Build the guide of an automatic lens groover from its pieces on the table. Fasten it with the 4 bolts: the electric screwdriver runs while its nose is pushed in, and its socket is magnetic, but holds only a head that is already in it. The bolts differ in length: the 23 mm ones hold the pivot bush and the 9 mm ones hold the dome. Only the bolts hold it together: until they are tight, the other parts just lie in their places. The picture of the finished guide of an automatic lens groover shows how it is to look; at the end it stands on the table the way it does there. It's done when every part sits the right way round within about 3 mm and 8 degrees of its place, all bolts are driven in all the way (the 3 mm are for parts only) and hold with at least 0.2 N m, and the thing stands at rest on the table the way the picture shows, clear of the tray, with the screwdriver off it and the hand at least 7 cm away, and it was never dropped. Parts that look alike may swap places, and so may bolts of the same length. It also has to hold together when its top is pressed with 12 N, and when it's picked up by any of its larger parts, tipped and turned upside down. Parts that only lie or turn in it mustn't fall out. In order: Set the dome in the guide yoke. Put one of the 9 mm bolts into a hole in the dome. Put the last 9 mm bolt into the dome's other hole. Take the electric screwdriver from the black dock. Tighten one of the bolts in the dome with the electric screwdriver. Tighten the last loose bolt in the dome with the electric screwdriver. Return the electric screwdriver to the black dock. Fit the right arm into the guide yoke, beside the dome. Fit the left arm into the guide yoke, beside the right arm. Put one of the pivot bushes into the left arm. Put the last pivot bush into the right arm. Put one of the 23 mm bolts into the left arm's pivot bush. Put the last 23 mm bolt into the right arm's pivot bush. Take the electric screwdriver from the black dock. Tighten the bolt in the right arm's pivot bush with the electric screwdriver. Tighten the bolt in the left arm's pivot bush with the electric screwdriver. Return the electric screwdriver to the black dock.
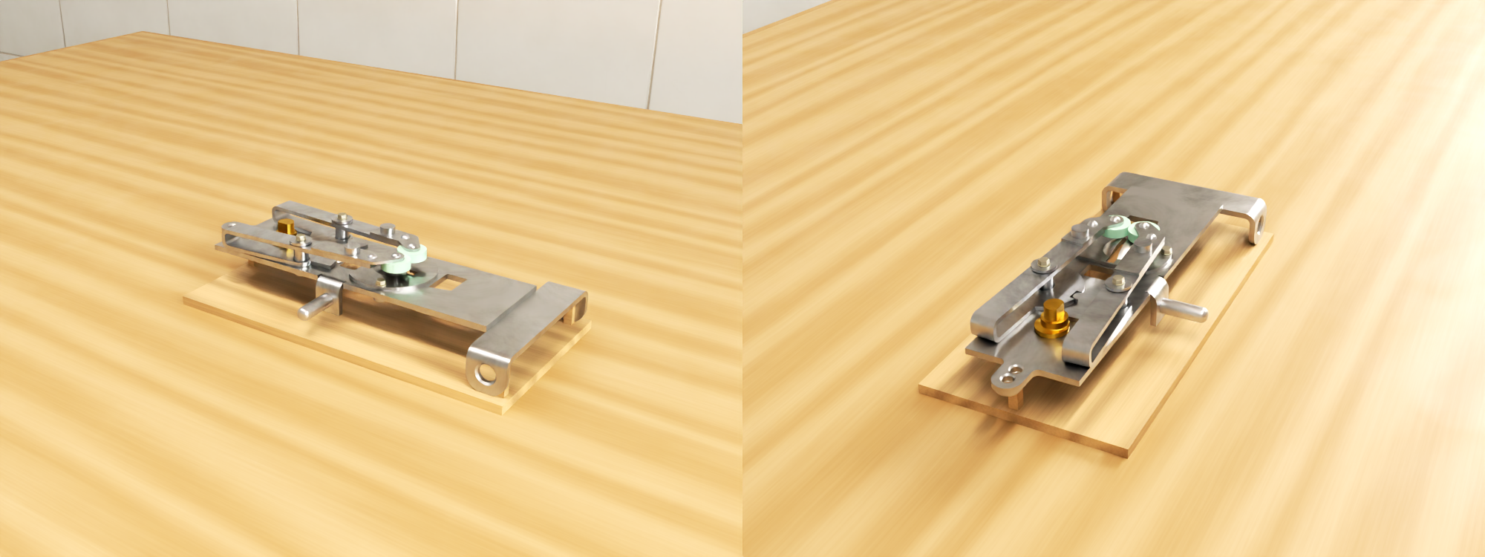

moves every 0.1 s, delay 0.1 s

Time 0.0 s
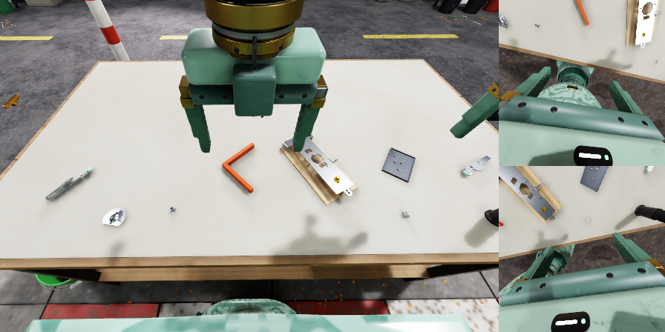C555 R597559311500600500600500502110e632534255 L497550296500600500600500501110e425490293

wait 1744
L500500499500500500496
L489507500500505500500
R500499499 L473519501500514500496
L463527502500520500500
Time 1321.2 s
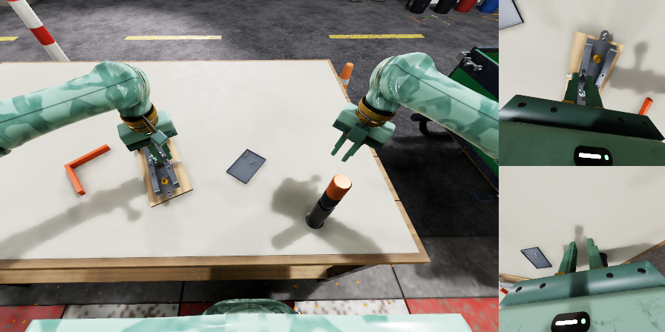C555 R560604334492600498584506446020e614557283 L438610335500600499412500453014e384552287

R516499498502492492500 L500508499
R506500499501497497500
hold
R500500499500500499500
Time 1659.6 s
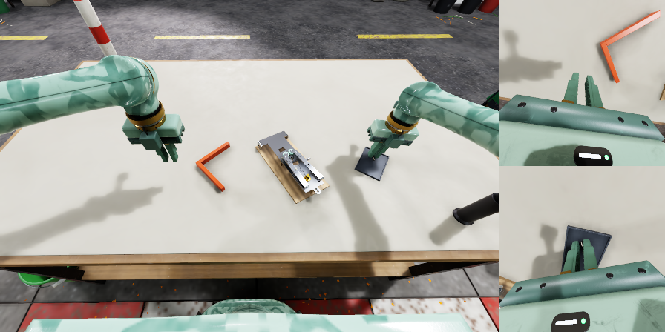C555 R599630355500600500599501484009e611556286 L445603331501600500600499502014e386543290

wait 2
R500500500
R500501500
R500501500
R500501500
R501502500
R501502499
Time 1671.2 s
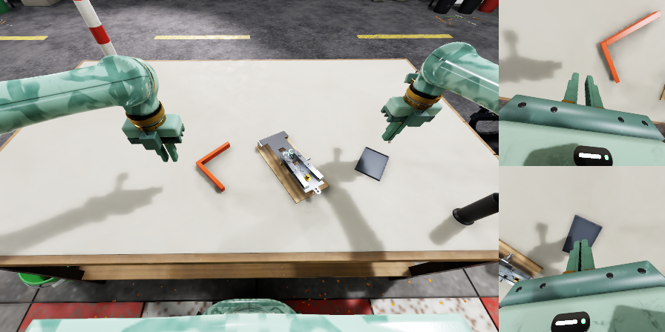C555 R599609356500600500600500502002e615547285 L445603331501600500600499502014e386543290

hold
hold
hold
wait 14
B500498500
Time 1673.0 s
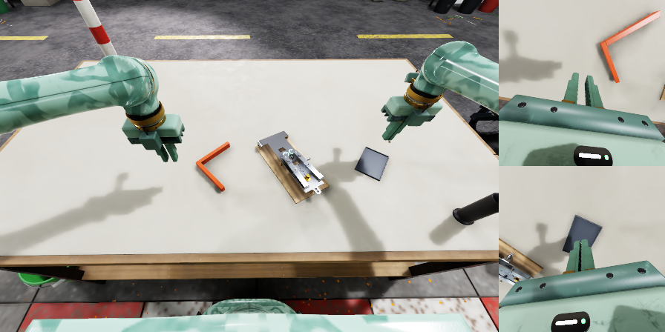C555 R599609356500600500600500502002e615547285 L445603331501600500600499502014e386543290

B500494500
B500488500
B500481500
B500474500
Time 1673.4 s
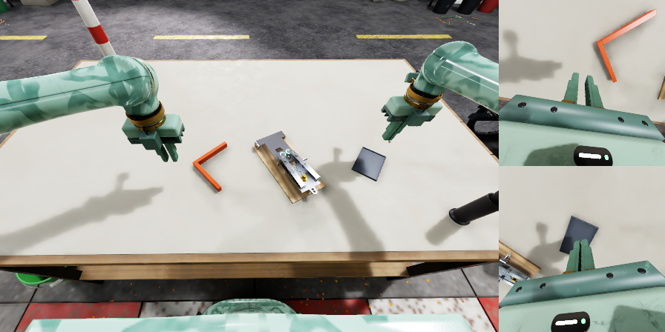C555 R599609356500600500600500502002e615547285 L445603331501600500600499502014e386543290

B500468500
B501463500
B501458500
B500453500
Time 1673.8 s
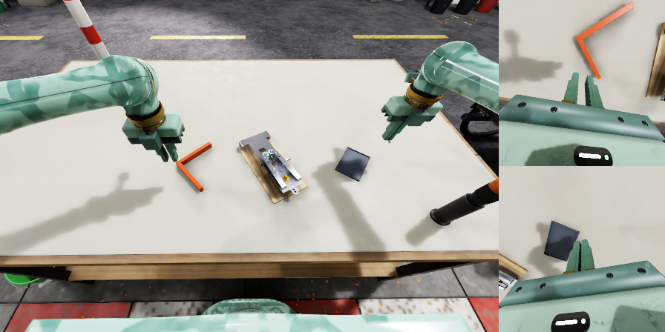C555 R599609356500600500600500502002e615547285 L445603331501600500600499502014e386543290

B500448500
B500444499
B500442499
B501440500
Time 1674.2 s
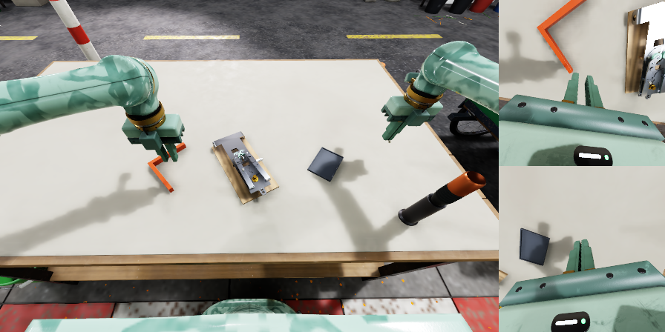C555 R599609356500600500600500502002e614547285 L445603331501600500600499502014e386543290

R500499499 B501438500
B500435500
B500435499
B501435499
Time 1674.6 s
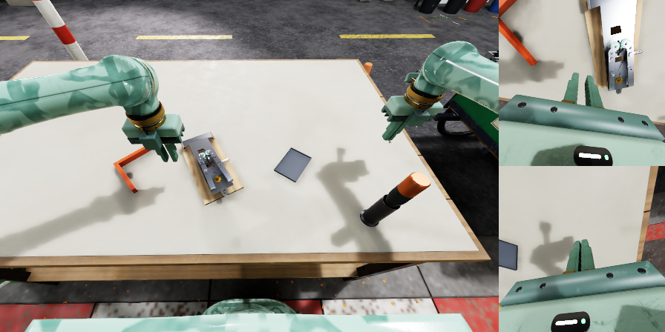C555 R599609356500600500600500502002e611547285 L445603331500600500600500502014e382543290

B501436500
B500438500
B500440500
B501442500
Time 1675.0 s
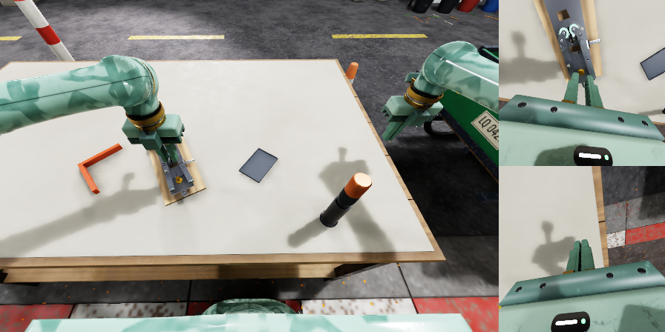C555 R599609356500600500600500502002e615547285 L445603331500600500600500502014e386543290

B501446500
B500450500
B500454500
B500459499
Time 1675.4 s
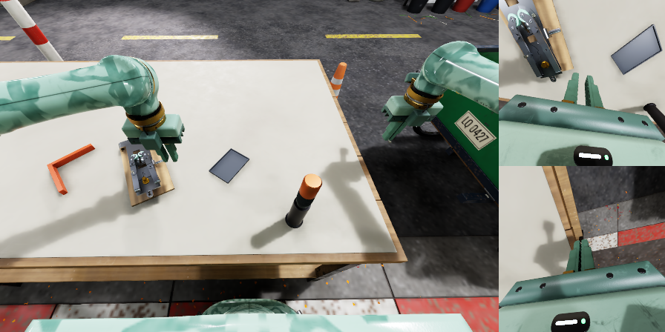C555 R599609356500600500600500502002e614547285 L445603331500600500600500502014e385543290

B500464499
B500470500
B500476500
B500482500
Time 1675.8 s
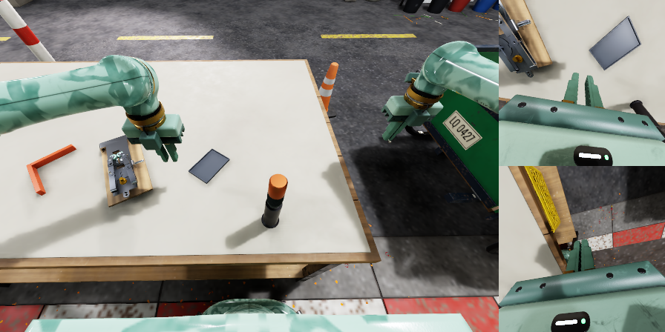C555 R599609356499600500600500502002e614547285 L445603331500600500600500502014e385543290

B501489500
B501495500
hold
hold
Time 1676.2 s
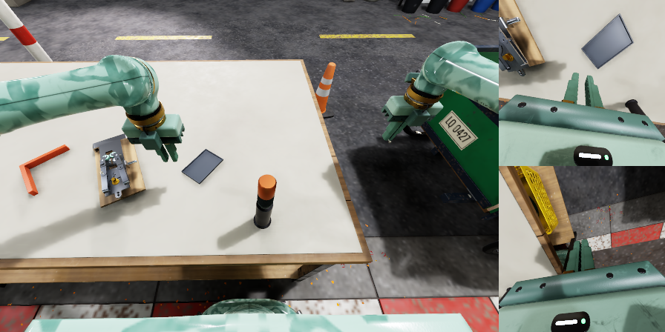C555 R599609356500600500600500502002e615547285 L445603331500600500600500502014e386543290

hold
hold
hold
hold
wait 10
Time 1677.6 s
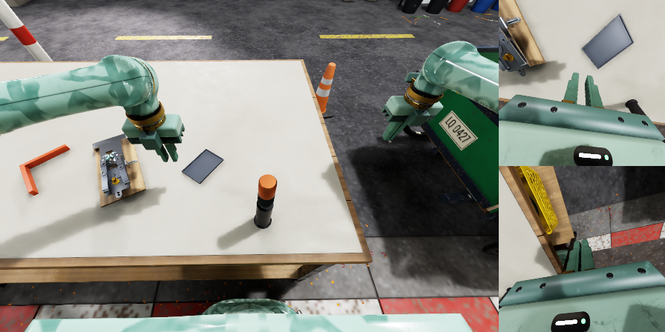C555 R599609356500600500600500502002e615547285 L445603331501600500600499502014e386543290

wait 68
R488499497498503502500 L505498498503505500500
R468498493494507506500 L514496496507513499500
R454499490491510508500 L521494495510519499500
R450501488490511509500 L523494495511520499500
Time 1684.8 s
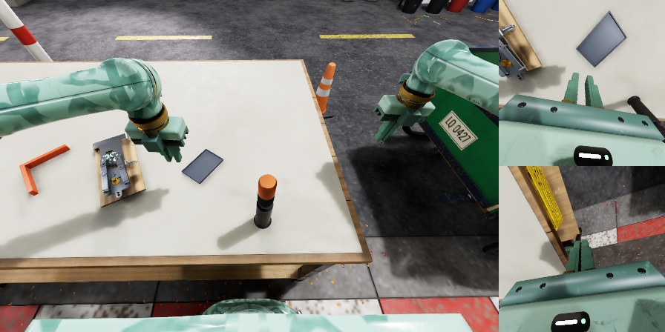C555 R590608354494600495600506495002e613547286 L449602331502600507599499490014e386543290

R449502487489511509500 L523493496511520499500
R448503488489511510500 L522492497511521499500
R448502488490511510500 L522492496511521499500
R448501488490511510500 L523493495511520499500
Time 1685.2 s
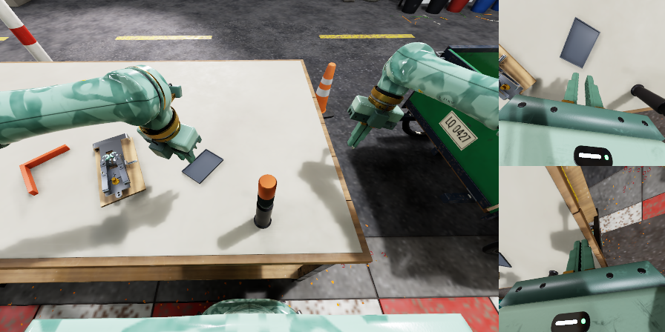C555 R568610349479596482596516477002e608548291 L459599329507597522591502460014e387545291

R448500488490511510500 L524492494511520499500
R448500489490512509500 L525491494511521499500
R448500489490512509500 L525491494511521498500
R448500489490511510500 L525492493511521498500
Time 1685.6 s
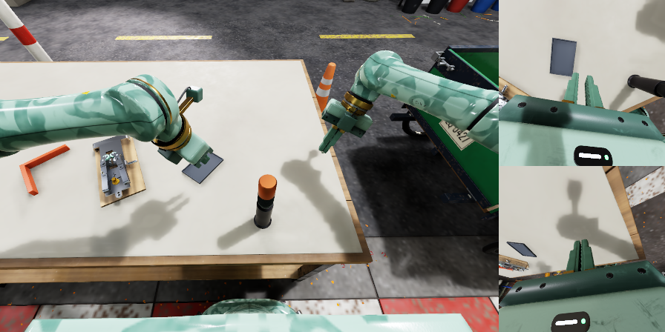C555 R546610344463589473588524458002e602551295 L469596327517593534575510435014e389548292

R449500489490511510500 L524493494511520499500
R451499490491511509500 L523495496511520499500
R450499489491512510500 L519499498509516499500
R449499489490512510500 L514503500505509499500
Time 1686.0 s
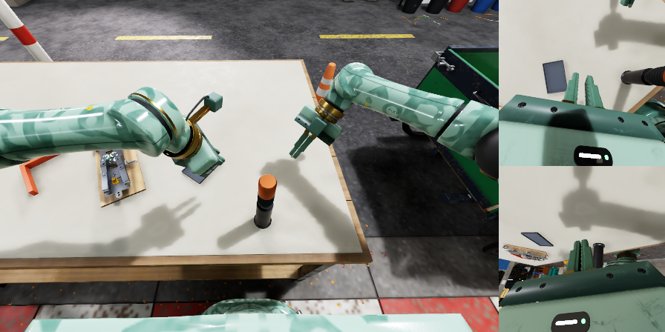C555 R524610339447579468576527441002e596556298 L479594325530586541553521418014e391551293

R450499489490511510500e486511504 L509505502502504499500
R450497489490511509500 L506508504
R451497489491512509500 L504510504
R450498490491512510500 L504510504
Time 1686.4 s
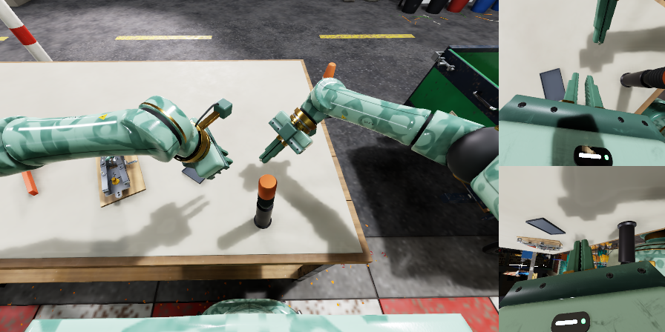C555 R500609334430564468559526423002e588562300 L483597327533585542548523416014e394556293

R459499492492510508500 L503508503
R476499496496506505500 L502504502
R489499498 L501501501
R497499499500501501500
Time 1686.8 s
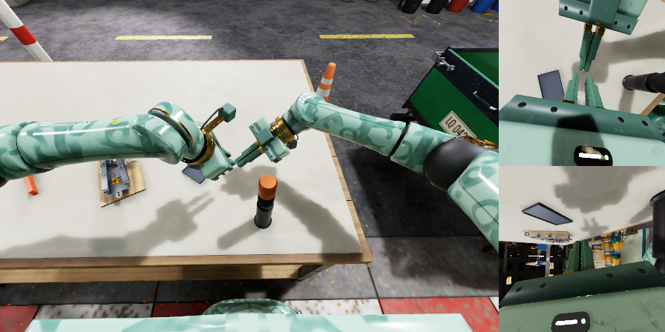C555 R488609332422555470549524416002e584566300 L484599328533585542548523416014e395557294

hold
R501500500
hold
hold
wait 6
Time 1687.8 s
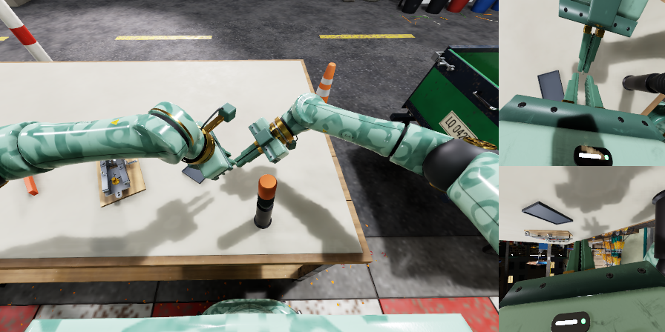C555 R488609332422555470549524416002e584567300 L484599328533585542549523416014e395557294

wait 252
L500500499
L503505501500499501500
L506511504500499502500
L507512505
L505510504
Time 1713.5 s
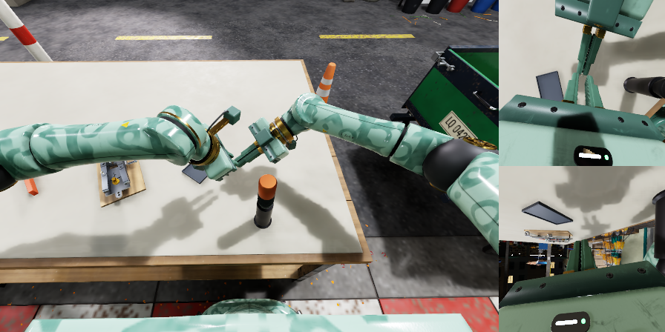C555 R488609332422555470549524416002e584567300 L486603329531585542549524416014e397558294

L503506501
L501502500
hold
hold
hold
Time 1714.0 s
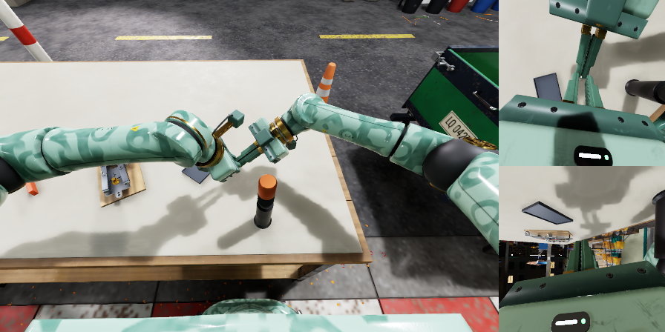C555 R488609332422555470549524416002e584567300 L487605330531585542549524416014e399560295

hold
hold
hold
L500499500500500500486
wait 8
L500500499
hold
hold
R500499500500500500514
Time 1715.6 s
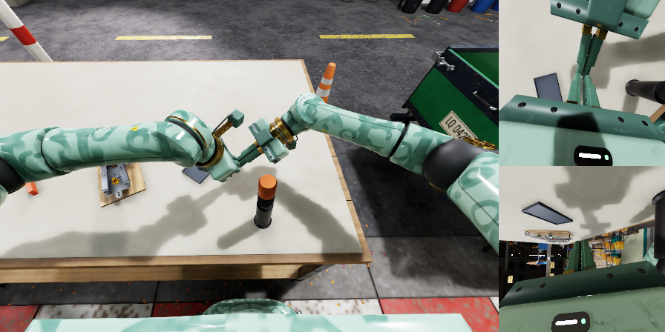C555 R488609332422555470549524416002e584567300 L487605330531585542549524416006e399560295

R500499500500500500512
hold
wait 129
R502498501 L496495498
R507494503 L489488496499499500500
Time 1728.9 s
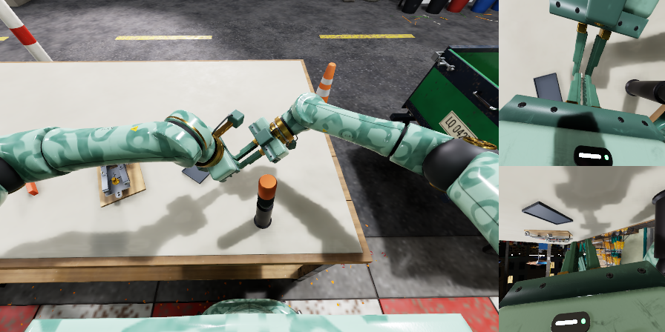C555 R488609332422555470549524416014e584566300 L487605330531585542549524416006e398560295

R511491504 L477488496497495501500
R514490504 L464494498494491502500
R516492503502497498500 L456498502491488502500
R520494502505493495500 L452499505490487502500
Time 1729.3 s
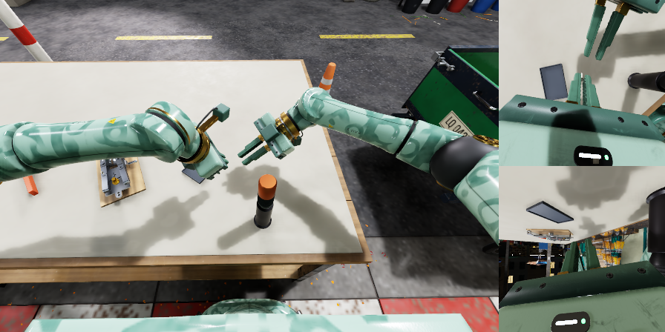C555 R493606334422555470549524416014e587564300 L475601329526588540556520419006e389555290

R524497500509490492500 L452500506490486503500
R527498498511487490500 L452501505491486503500
R529499498512485488500 L452501504491487502500
R529499498513485488500 L452502502491487502500
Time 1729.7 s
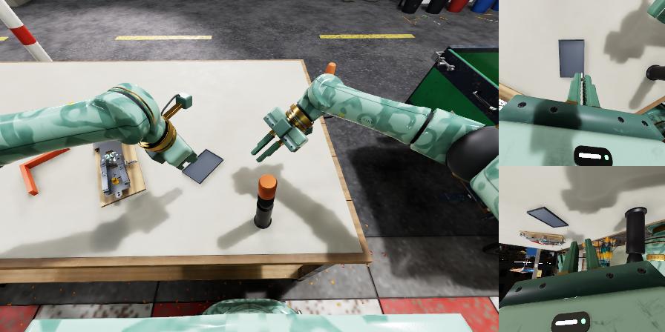C555 R502605334433566468562527427014e590559300 L457601331517593532569512429006e381551284

R528499498513485488500 L452502502491487503500
R529499498513485488500 L450501503491487503500
R529499498513485488500 L450500504491487503500
R530499497513485487500 L449500504491486502500
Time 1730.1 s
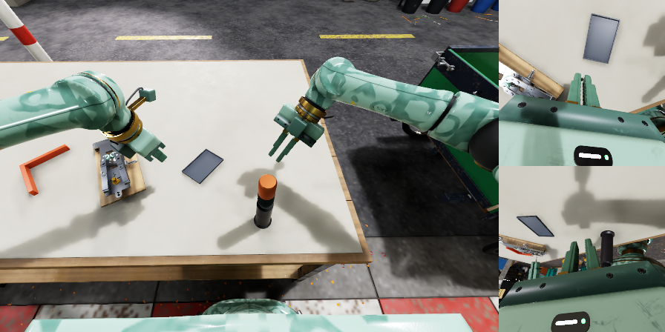C555 R514604333453583470581527448014e593552300 L436602332509597522581505442006e374547276

R530499497513485487500 L451500504491487502500
R530499499512485488500 L452501504491487503500
R529499500512485488500 L456503503491487503500
R529500500513485488500 L460503502491488503500
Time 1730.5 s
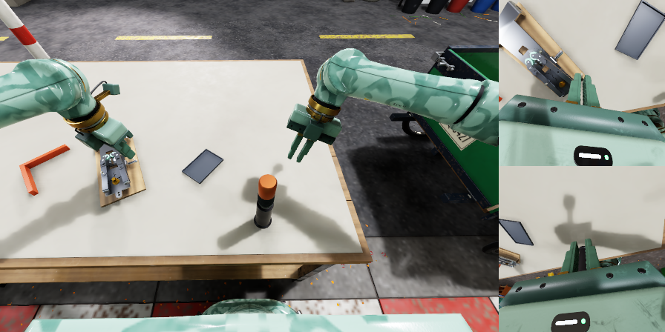C555 R527604333475594479594519472014e598547299 L415603334503600509591501459006e370545271

R529499500513485488500 L470507501494491502500
R530498499512485488500 L483514501
R524498499510488490500 L494515501
R513498501506493494500 L500508501500500500500
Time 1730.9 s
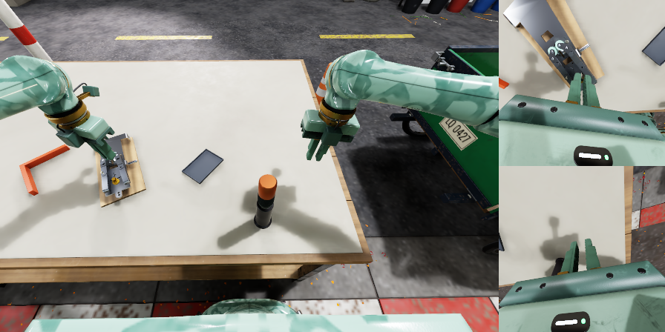C555 R542604333497600496600503499014e604543295 L402607335500600500596500471006e370546270

R505499501 L501503500
hold
R500500499
hold
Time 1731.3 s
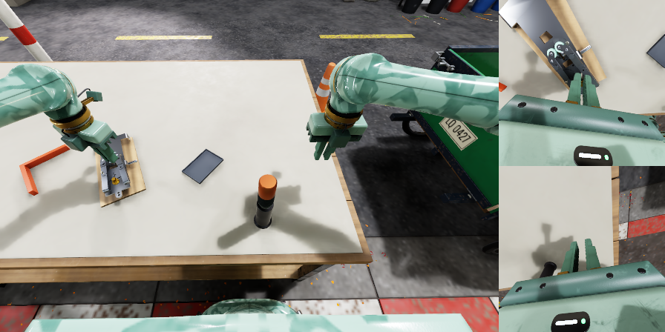C555 R544604333500600500600500503014e605543295 L402609335500600500596500471006e370546270

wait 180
L501500500
L501502501500500501500
L502504501
L502505501500500501500
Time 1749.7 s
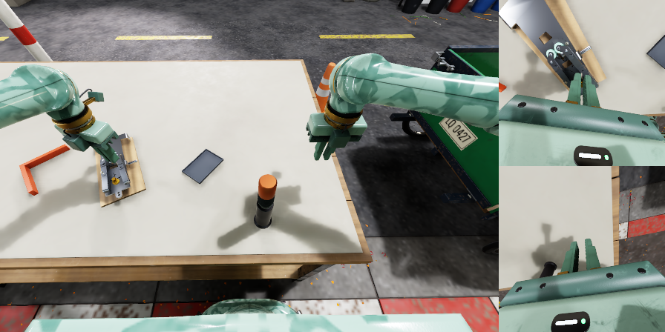C555 R544604333500600500600500503014e605543295 L402610336500600500596500471006e370546271

L501504500
L500503499
hold
hold
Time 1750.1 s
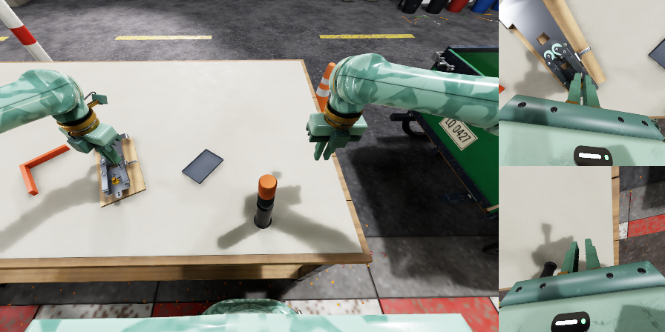C555 R544604333500600500600500503014e605543295 L403612336499600500596501471006e371547271

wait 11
L500500500
hold
L500501499
L500501499
hold
L500500499
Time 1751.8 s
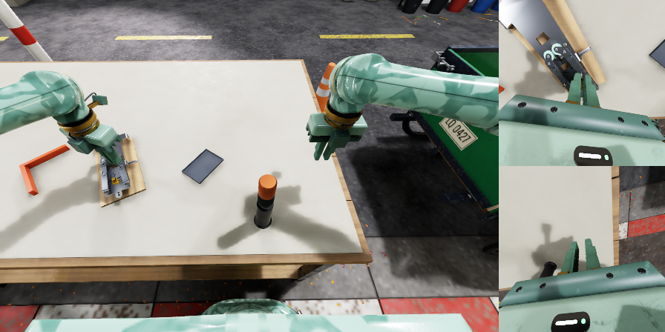C555 R544604333500600500600500503014e605543295 L402612336499600500596501471006e371547271

L500501499
hold
L501500500
L501500500
L500501500
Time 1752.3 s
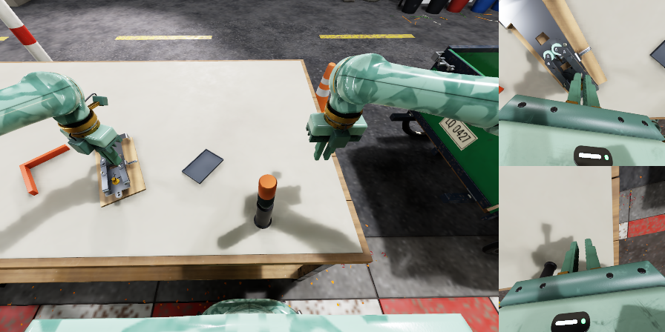C555 R544604333500600500600500503014e605543295 L403612336499600500596501471006e371547271

hold
L499501500
hold
L500500499
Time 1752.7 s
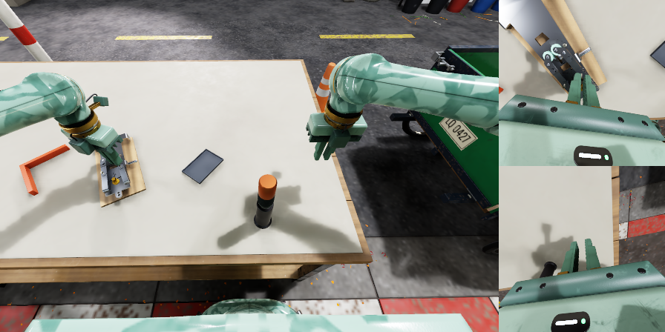C555 R544604333500600500600500503014e605543295 L402613336499600500596501471006e371548272

L500500498
hold
L501501500
hold
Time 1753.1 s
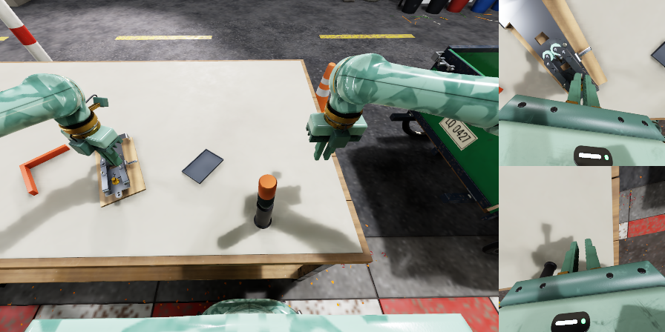C555 R544604333500600500600500503014e605543295 L402613335499600500596501471006e371548271

hold
hold
hold
L500500500
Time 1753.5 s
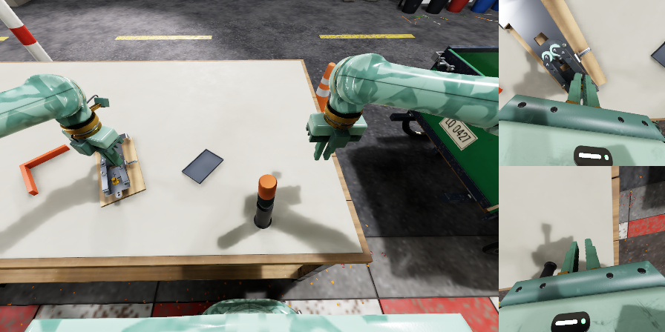C555 R544604333500600500600500503014e605543295 L403614336499600500596501471006e371548272

hold
Le500512497
hold
hold
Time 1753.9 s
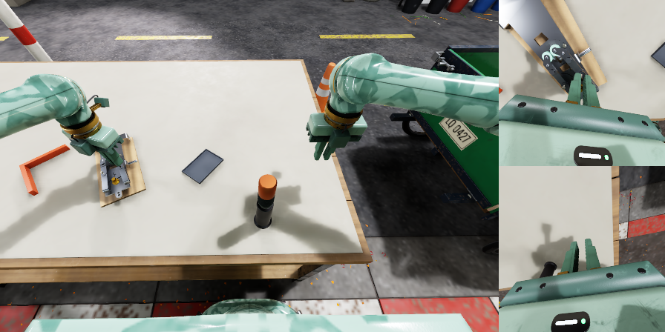C555 R544604333500600500600500503014e605542295 L403613336499600500596501471006e371550271

hold
L500500499
L499502499
L499503498
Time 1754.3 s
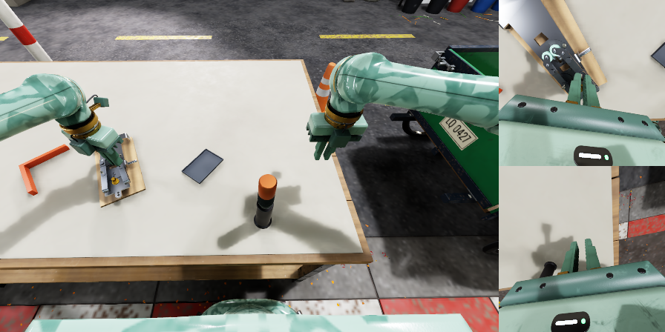C555 R544603333500600500600500503014e605542295 L403614336499600500596501471006e371551271

L499504498
L500504498
L500503499
L501503500
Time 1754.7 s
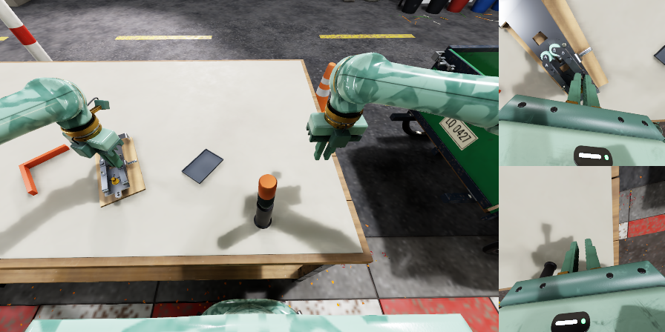C555 R544603333500600500600500503014e605542295 L402615335499600500596501471006e371551270

L500503500
L500502500
L500499500
hold
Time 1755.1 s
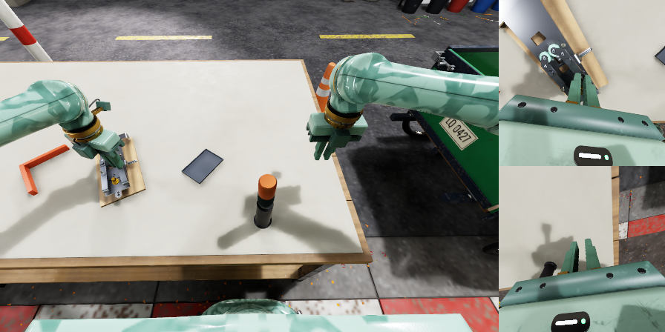C555 R544603333500600500600500503014e605542295 L402616335499600500596501471006e371552271

hold
hold
hold
L500500499
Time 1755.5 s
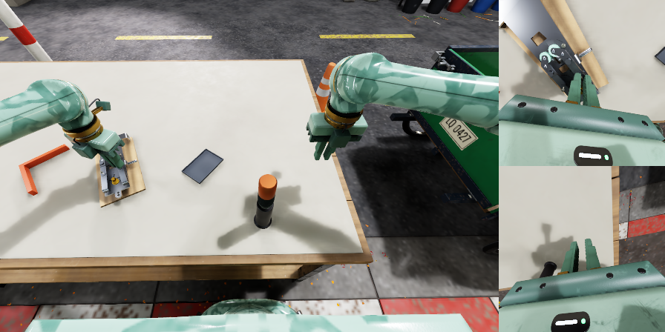C555 R544603333500600500600500503014e605542295 L402616335499600500596501471006e371552271

hold
hold
hold
hold
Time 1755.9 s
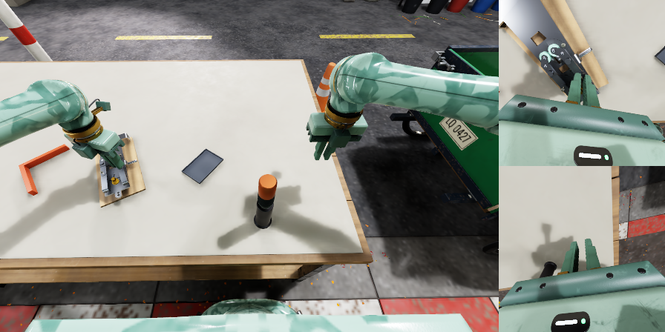C555 R544603333500600500600500503014e605542295 L402616335499600500596501471006e371552271

hold
hold
L500501500
hold
